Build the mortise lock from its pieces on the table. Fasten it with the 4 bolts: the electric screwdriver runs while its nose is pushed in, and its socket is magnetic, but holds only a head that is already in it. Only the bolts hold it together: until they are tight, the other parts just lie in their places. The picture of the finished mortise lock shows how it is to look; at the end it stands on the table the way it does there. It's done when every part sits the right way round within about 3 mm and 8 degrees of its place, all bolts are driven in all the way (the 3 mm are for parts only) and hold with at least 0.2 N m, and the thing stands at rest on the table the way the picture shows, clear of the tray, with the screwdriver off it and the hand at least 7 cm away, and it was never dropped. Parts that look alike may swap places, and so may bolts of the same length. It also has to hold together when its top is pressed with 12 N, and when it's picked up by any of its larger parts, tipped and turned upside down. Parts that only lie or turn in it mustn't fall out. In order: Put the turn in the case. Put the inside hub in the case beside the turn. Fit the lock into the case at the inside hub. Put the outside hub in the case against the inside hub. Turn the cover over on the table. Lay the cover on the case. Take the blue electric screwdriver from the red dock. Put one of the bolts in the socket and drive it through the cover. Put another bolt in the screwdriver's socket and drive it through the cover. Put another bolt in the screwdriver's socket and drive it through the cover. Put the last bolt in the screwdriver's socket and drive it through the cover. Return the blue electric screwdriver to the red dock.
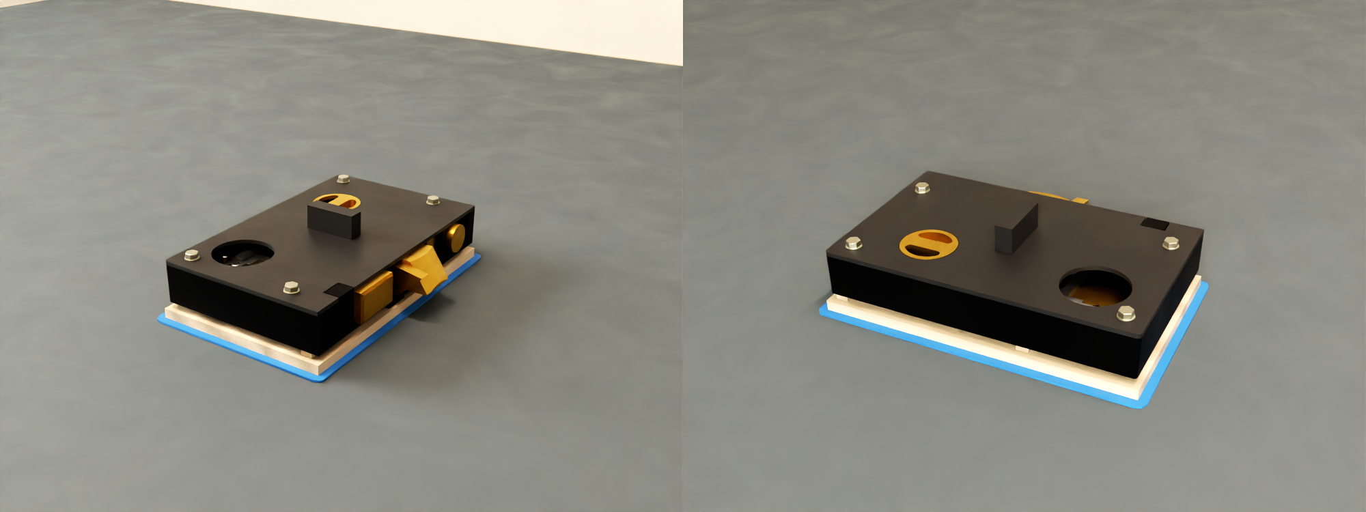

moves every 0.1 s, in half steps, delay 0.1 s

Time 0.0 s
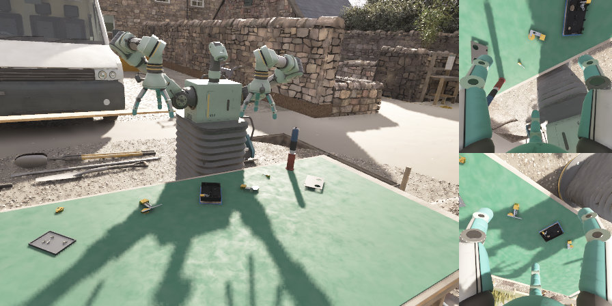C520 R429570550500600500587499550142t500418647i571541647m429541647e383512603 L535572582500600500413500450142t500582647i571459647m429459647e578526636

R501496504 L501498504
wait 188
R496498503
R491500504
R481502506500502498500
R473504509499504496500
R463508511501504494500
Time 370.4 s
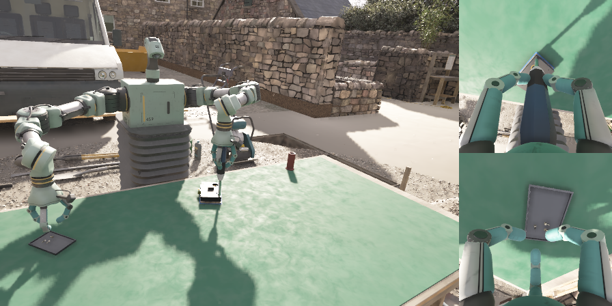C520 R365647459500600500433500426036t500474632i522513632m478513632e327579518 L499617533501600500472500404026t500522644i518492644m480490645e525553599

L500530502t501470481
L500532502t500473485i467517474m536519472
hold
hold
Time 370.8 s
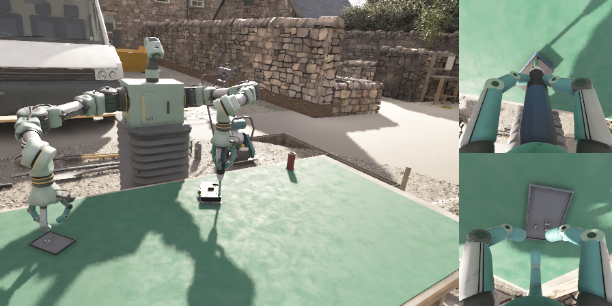C520 R365647459500600500433500426036t500474632i522513632m478513632e327579518 L498617533501600500472500404025t500521643i517490644m481489645e524553598

hold
hold
hold
hold
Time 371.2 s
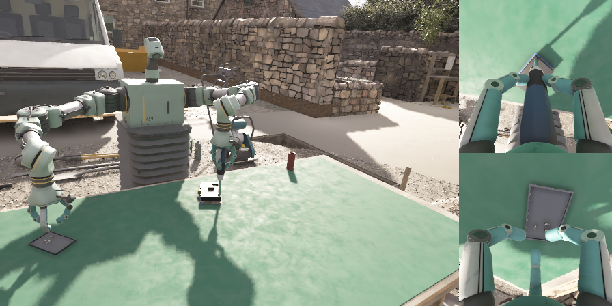C520 R365647459500600500433500426036t500474632i522513632m478513632e327579518 L498617533501600500472500404025t500521643i517490644m481489645e524553598

hold
hold
hold
hold
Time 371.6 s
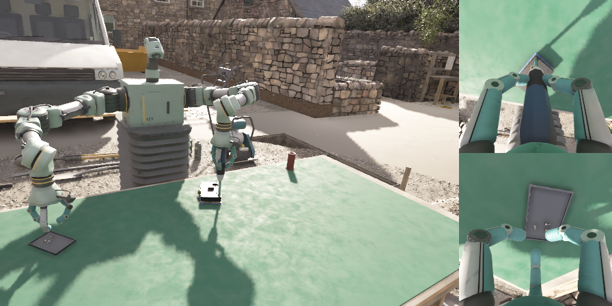C520 R365647459500600500433500426036t500474632i522513632m478513632e327579518 L498617533501600500472500404025t500521643i517490644m481489645e524553598

hold
hold
hold
hold
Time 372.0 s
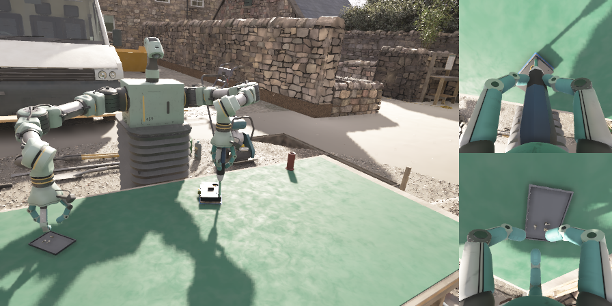C520 R365647459500600500433500426036t500474632i522513632m478513632e327579518 L498617533501600500472500404025t500521643i517490644m481489645e525553598

hold
hold
R500498502 Li473522476
L497526507
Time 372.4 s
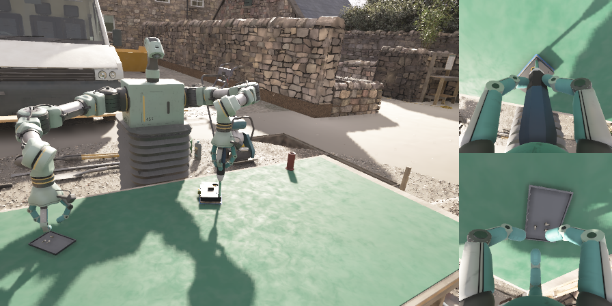C520 R365647459500600500433500426036t500474632i522513632m478513632e327579518 L499617533502600500472500404026t500521643i514488643m478492645e525553598

L499526506505502503500i471521475
hold
L501526506
hold
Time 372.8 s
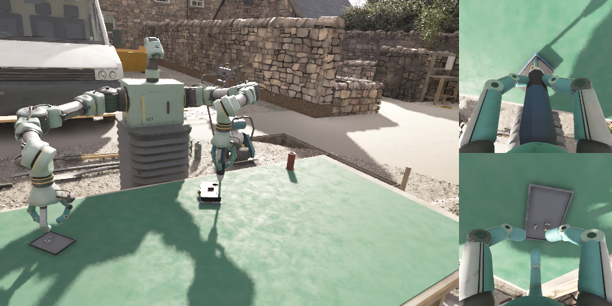C520 R365647459500600500433500426036t500474632i522513632m478513632e327579518 L498617533501600500472501404025t500521643i516488643m480490645e524553598

hold
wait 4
L501522506
L501516506
L501508506
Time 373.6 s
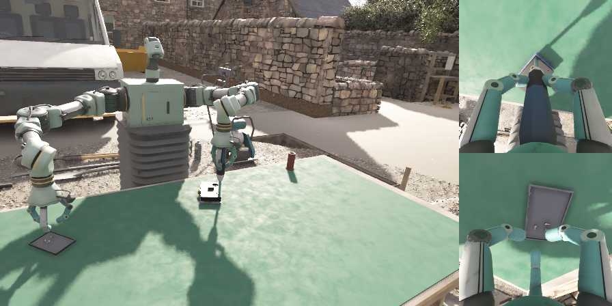C520 R365647459500600500433500426036t500474632i522513632m478513632e327579518 L499617533501600500472501404025t500521643i516489643m480490645e524553598

L501500506
L501496506
L499490506
L499492506
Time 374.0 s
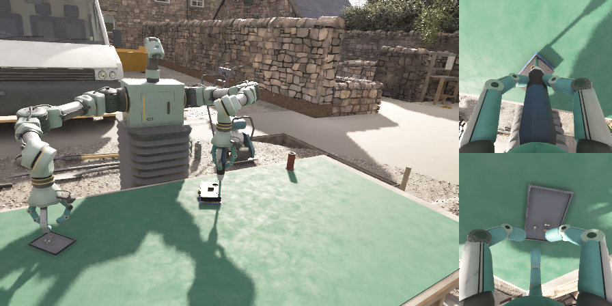C520 R365647459500600500433500426036t500474632i522513632m478513632e327579518 L499616533501600501472501404025t500521644i516489644m480490645e524552598

L499492506t500473484
L501490504
L499486504
L499478504
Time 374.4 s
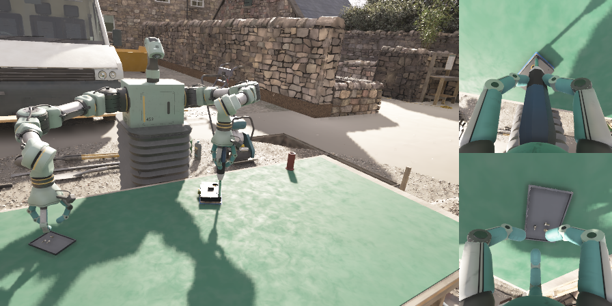C520 R365647458500600500433500426036t500474632i522513632m478513632e327579518 L499616533501600501472501404026t500521644i516489644m480490645e524552598

L499466504
L499456504
L499458504
L501466504
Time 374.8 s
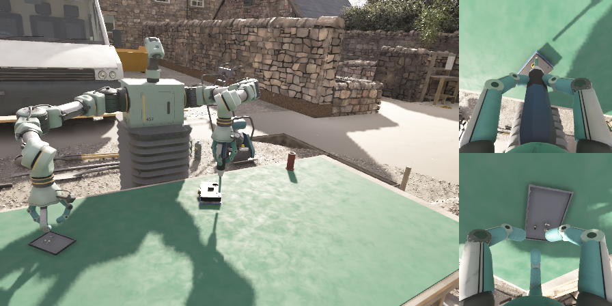C520 R365647459500600500433500426036t500474632i522513632m478513632e327578518 L498610533501600501472502404025t500521644i516489644m480490645e523549599

L502472502
hold
L501490504i468519474
Lm535520472
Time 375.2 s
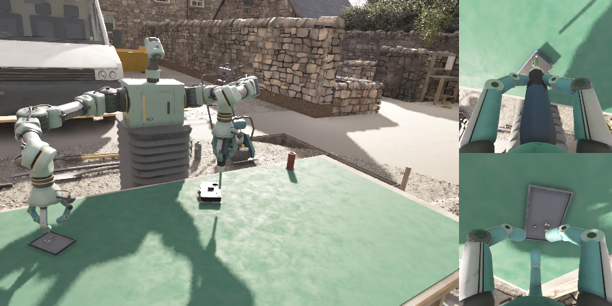C520 R365647459500600500433500426036t500474632i522513632m478513632e327579518 L499607533501600502472502404025t500521644i516489644m480490645e523547599

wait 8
Li469520474
hold
hold
hold
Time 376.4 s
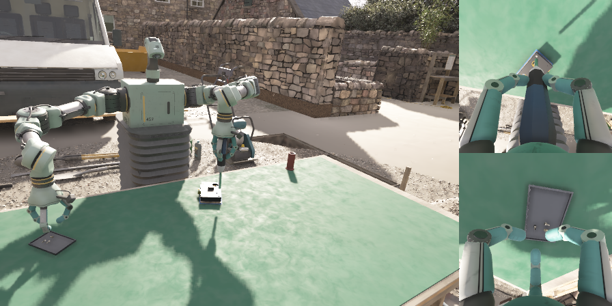C520 R365647459500600500433500426036t500474632i522513632m478513632e327579518 L499607533501600502472502404025t500521644i516489644m480490645e523547599

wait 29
Li469519474
hold
hold
hold
hold
hold
hold
hold
hold
hold
hold
hold
hold
hold
hold
hold
hold
hold
hold
hold
hold
hold
hold
hold
hold
hold
hold
hold
hold
Li469520474
hold
hold
hold
hold
hold
hold
hold
hold
hold
hold
hold
hold
hold
hold
hold
hold
hold
hold
hold
hold
hold
hold
R501500504t500504500i496497500m504498500
R501504504 Lm535520472
R501516504t500505500m504497500
R501526504t500504500i496498500m504497500
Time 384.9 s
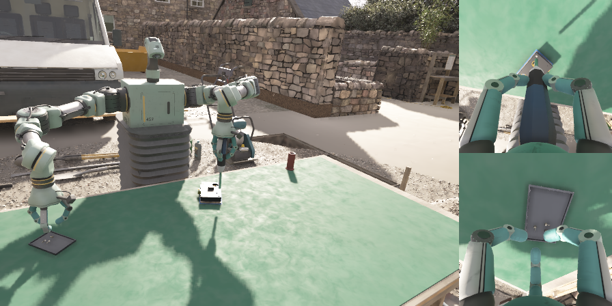C520 R365648459500600500433500426028t500478632i519511632m481511632e327579518 L499607533501600502472502404025t500521644i516489644m480490645e523547599

R503534504i496498500m504497500
R503536504t500503500
R503532504t500500499i499499499m502499499
R501524504t500502499i496498498m504498498
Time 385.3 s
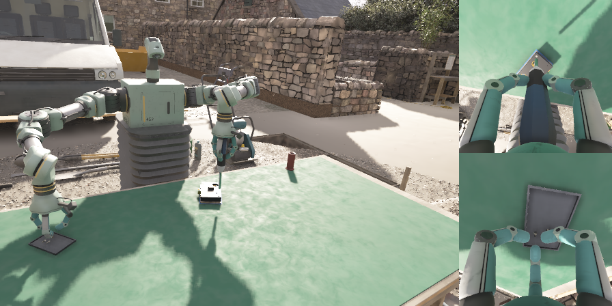C520 R365655459500600500433500426020t500482632i515509632m485508632e328582518 L499607533501600502472502404025t500521644i516489644m480490645e523547599

R501518504t500502499i496497498m505498498
R501510504m504498498
R501506504t500502499i497498499
Rt500500501i503502502m497502502
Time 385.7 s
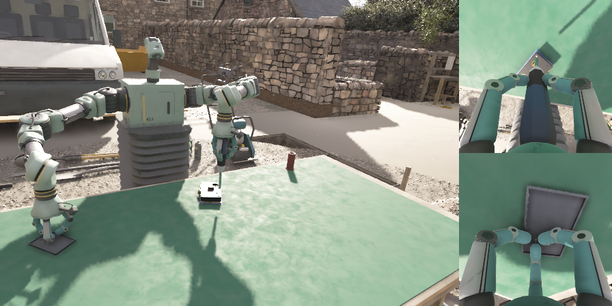C520 R365658459500600500433500426012t500484631i511506630m489506630e328584518 L499607533501600502472502404025t500521644i516489644m480490645e523547599

hold
hold
Ri500500501m500499500
Rt500502499i496498498m504498498
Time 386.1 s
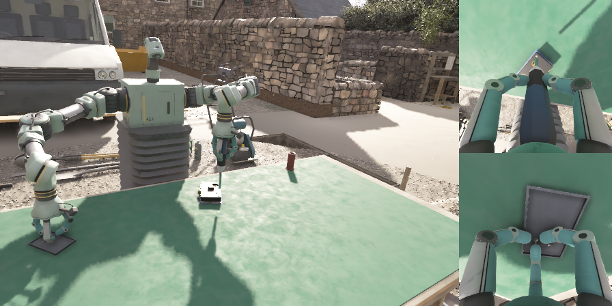C520 R365658459500600500433500426017t500484632i515508632m486508632e328584518 L499607533501600502472502404025t500521644i516489644m480490645e523547599

Rt500503499i495497498m505497498
Ri496498498m504498498
Rt500502499i497498499
Rt500502499m502499499
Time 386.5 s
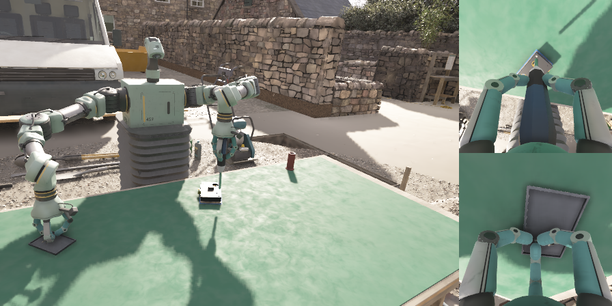C520 R365658459500600500433500426007t500487631i509505630m491505630e328584518 L499607533501600502472502404025t500521644i516489644m480490645e523547599

Rt500502500m501499500
Ri499499500m501499500
Rt500501500i499499500m501499500
Rt500501500i498499500m502499500
Rt500502500
hold
Rt500502500i498499500m502499500
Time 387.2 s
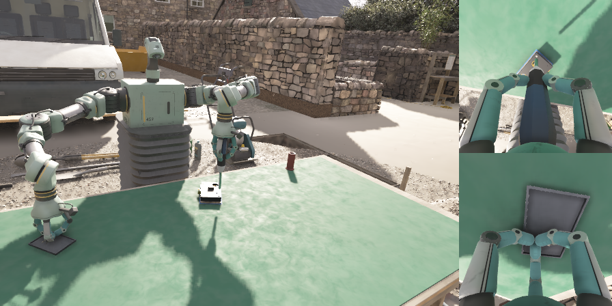C520 R365658459500600500433500426002t500490631i508504630m493504630e328584518 L499607533501600502472502404025t500521644i516489644m480490645e523547599

Ri498499499m502499499
Ri498499499m502499499
Rt500502500i497499499m503499499
hold
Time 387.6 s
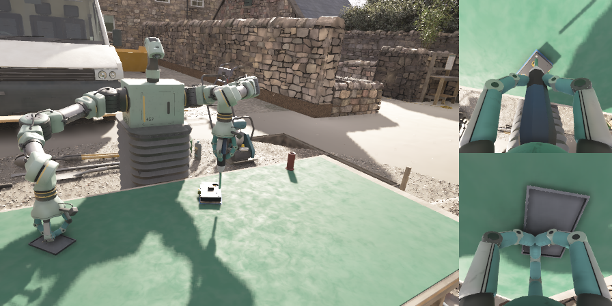C520 R365658459500600500433500426001t500491631i507504631m493504631e328584518 L499607533501600502472502404025t500521644i516489644m480490645e523547599

hold
Rt500502499m503498498
Ri496499498
hold
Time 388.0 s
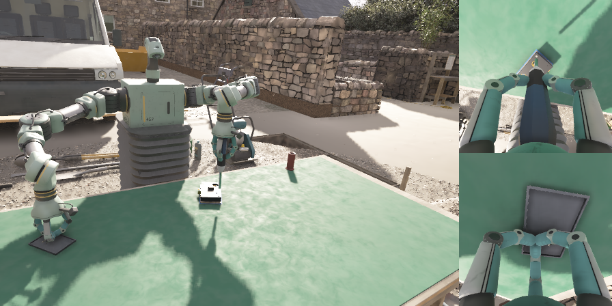C520 R365658459500600500433500426000t500491632i507503631m493504631e328584518 L499607533501600502472502404025t500521644i516489644m480490645e523547599

Rm504498498
hold
hold
hold
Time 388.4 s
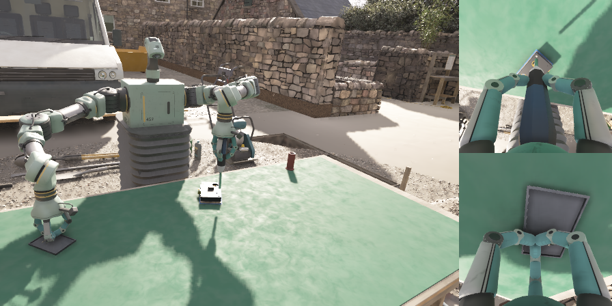C520 R365658459500600500433500426000t500491632i507503631m493504631e328584518 L499607533501600502472502404025t500521644i516489644m480490645e523547599

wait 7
R502498500500506500500
R507498497500512500500
R515498491500524500500i496499498
R520500488500532500500
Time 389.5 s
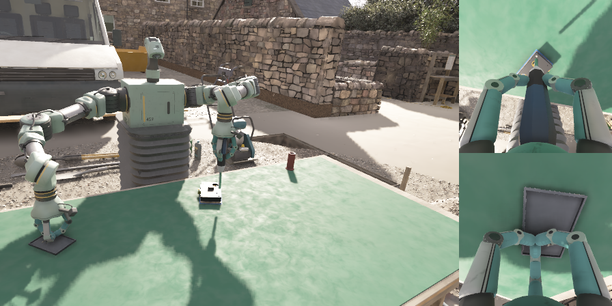C520 R366658458500600500428500430000t500491632i507503631m493504631e330584517 L499607533501600502472502404025t500521644i516489644m480490645e523547599

R523500483498540500500
R523500483498542500500
R525500483498542500500
R523502483500542500500
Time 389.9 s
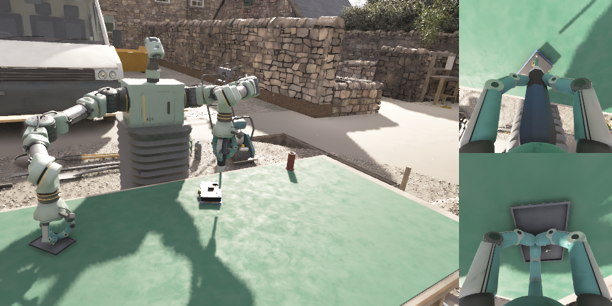C520 R370658455500600500414500449000t500491632i507503631m493504631e335585515 L499607533501600502472502404025t500521644i516489644m480490645e523547599

R522502486500538500500
R518502488500532500500i497499498m503498498
R513502493500520500500t500501499i499500499m501499499
Rt500499500i501500500m499500500
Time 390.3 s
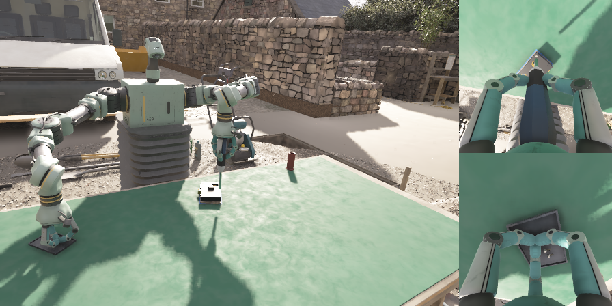C520 R373659452500600500405500468000t500491631i507503631m493504631e341586514 L499607533501600502472502404025t500521644i516489644m480490645e523547599

Rt500498500i502501500m498501500
Rt500497500i503502500m497502501
R501498504498500500500t500496500i504502500m496503501
Rt500495501i504503501m494504503
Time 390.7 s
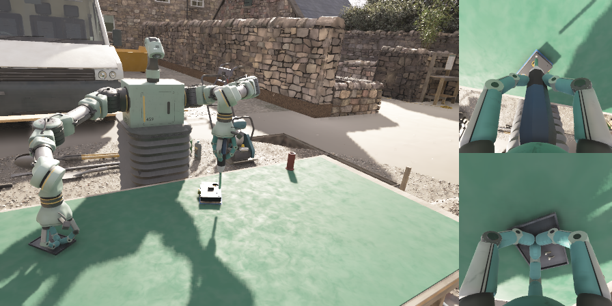C520 R374659452500600500405500469006t500488632i510505631m492505630e342586514 L499607533501600502472502404025t500521644i516489644m480490645e523547599

Ri503503501m493504503
Ri502502501m493504503
Rm494504503
hold
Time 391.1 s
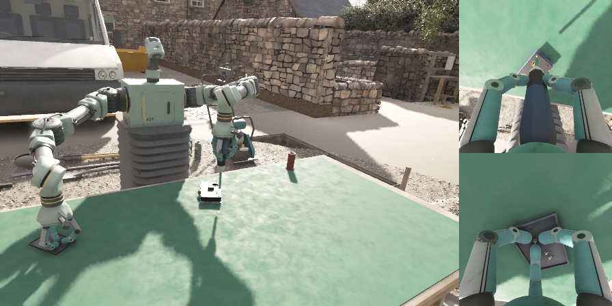C520 R374659452500600500405500469016t500485632i513507632m485509633e341586514 L499607533501600502472502404025t500521644i516489644m480490645e523547599

R499496504m501500500
R495494507
R492492510m502499500
R490492514
R492492514m501499500
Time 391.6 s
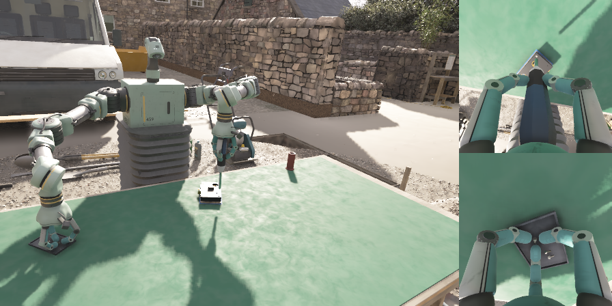C520 R373659452500600500405500469016t500484633i513507632m485509633e339586514 L499607533501600502472502404025t500521644i516489644m480490645e523547599

R494494509
R497494507
hold
hold
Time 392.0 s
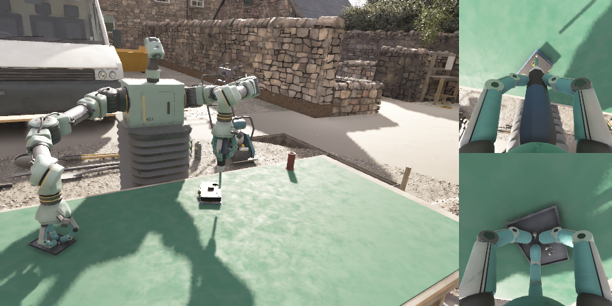C520 R372658453500600500405500469015t500484633i513507632m486508633e338586515 L499607533501600502472502404025t500521644i516489644m480490645e523547599

hold
hold
hold
Lm534521473
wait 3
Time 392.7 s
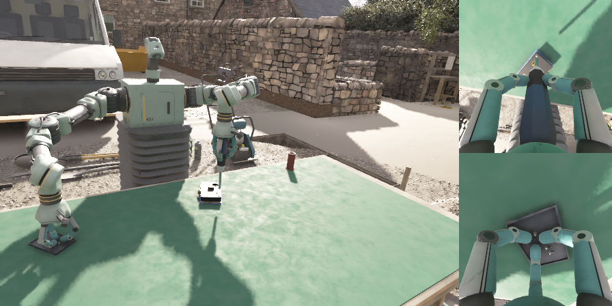C520 R372658453500600500405500469015t500484633i513507632m486508633e338586515 L499607533501600502472502404026t500521644i515489644m480491645e523547599

hold
hold
hold
Lm535520472
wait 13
R501498504500498500500 Lm535519472
R500500502
R501502504500496500500
R501504504 Lm535520473
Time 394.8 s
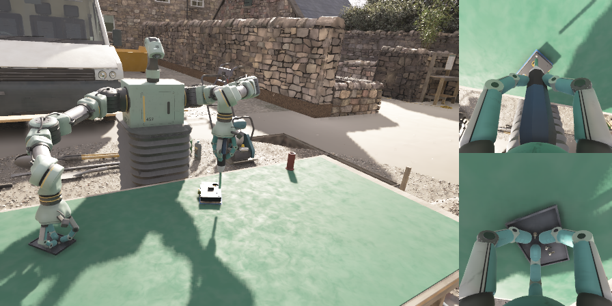C520 R372659453500600500405500468015t500484633i513507632m486508633e338586515 L499607533501600502472502404025t500521644i516489644m480490645e523547599

R501504504
hold
R499502504
hold
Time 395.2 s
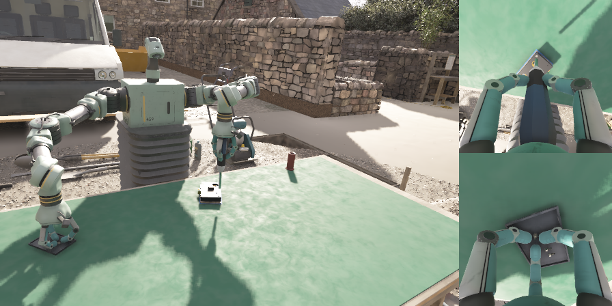C520 R372659453500600500406500467015t500484632i513507632m486508632e338586515 L499607533501600502472502404025t500521644i516489644m480490645e523547599

Ri501501501
Rt500499501
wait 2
Rm499500501
Rt500500501m500500501
Rt500502499i497499499m502498499
Rt500504498i495497497m505497497
Rt500505497i493496495m507496495
Rt500504498i494497497m506497497
Ri496498498
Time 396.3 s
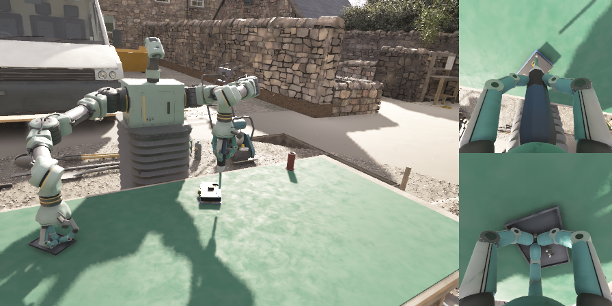C520 R372660453500600500406500467004t500489630i508505629m492505629e338587515 L499608533501600502472502404025t500521644i516489644m480490645e523547599

Rt500502500
Ri497498499m503498499
Rt500501501i498499500m502499500
Rt500500501i499500500m501500500
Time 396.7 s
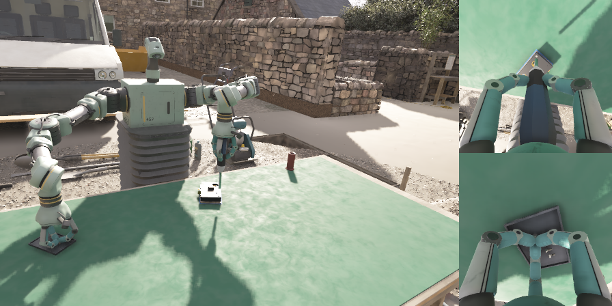C520 R372660453500600500406500467001t500491629i507504629m493504629e338587515 L499607533501600502472502404025t500521644i516489644m480490645e523547599

hold
Rt500501501i498499500m501499500
hold
Rt500501500
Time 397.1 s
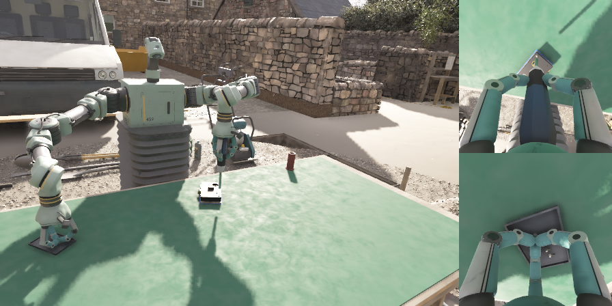C520 R372660453500600500406500467001t500491630i507504630m493504630e338587515 L499607533501600502472502404025t500521644i516489644m480490645e523547599

Rt500501500m502499499
Ri497499499
Rt500502500
hold
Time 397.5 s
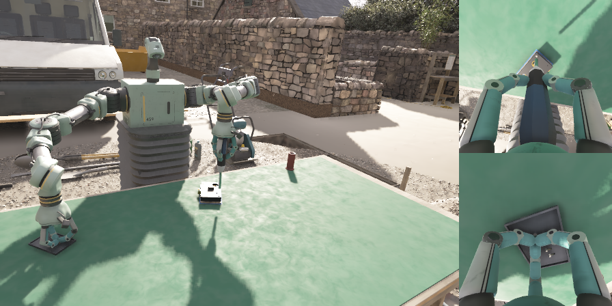C520 R372660453500600500406500467001t500491631i507504631m493504631e338586515 L499607533501600502472502404025t500521644i516489644m480490645e523547599

Rm503499499 Li470521474
R500498502t500502499i497498498
R500494502
R501488504 Li469520474
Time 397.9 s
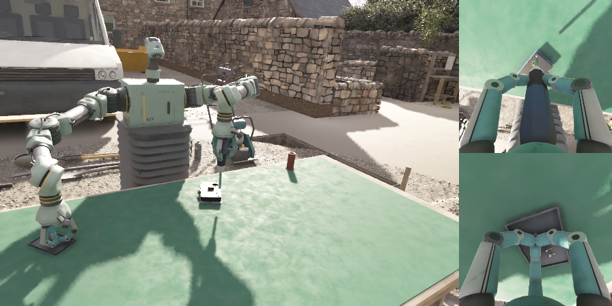C520 R372660453500600500406500467001t500492631i507504631m493504631e338586515 L499607533501600502472502404025t500521644i516489644m480490645e523547599

R501480504
R501470504m503498498
R501468504
R501472504
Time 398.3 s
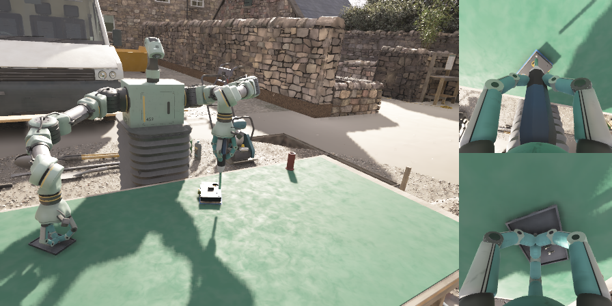C520 R372657453500600500406500467001t500492631i507504631m493504631e337584515 L499608533501600502472502404025t500521644i516489644m480490645e523547599

R501482504
hold
hold
hold
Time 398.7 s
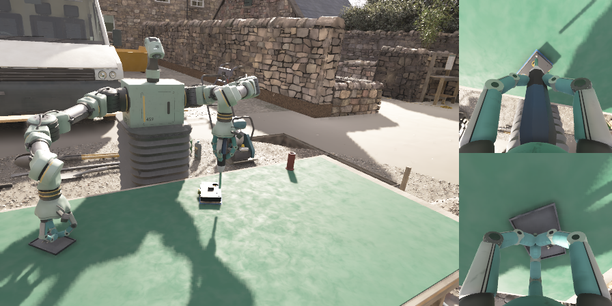C520 R372654453500600500406500467001t500492631i507504631m493504631e337583515 L499607533501600502472502404025t500521644i516489644m480490645e523547599

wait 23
Ri497498498
Li469519474m534521473
R501490504 L499490504
R501482508500498498500 L496482503
R509470517501494494500 L487474496499506506500
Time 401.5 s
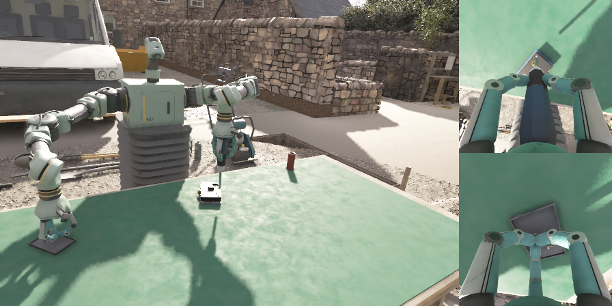C520 R372654453500600500406500467001t500492631i507504631m493504631e337583515 L499607533501600502472502404026t500521644i515488644m480491645e523546599

R520462529501486486500 L473470487498512513500i470520474
R538458550499476474500 L448472473497522525500
R551458568499466462500 L427480461494528534500m535520473
R565464584495458452500 L410490452489536541500
